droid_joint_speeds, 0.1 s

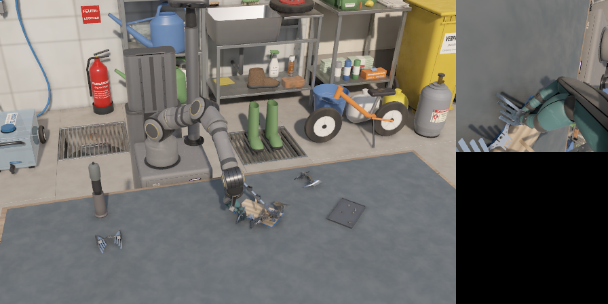R joints -44 54 -41 72 47 94 132, 461 220 790, 1 60 -80, -78 -49 -38, 0, tips 13 33 105, 18 43 106, 4 46 105. Torso joints 430. Base. Camera 1738 -190 1843, -82 23 -52, 26 96 1

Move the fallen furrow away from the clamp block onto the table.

[-0.26, -0.07, -0.19, 0.16, -0.35, -0.30, -0.06, 1.00, 0.000, 0.000, 0.000, 0.000, 0.000, 0.000, 0.000, 0.000, 0.000, 0.000, 0.000, 0.000, 0.00]
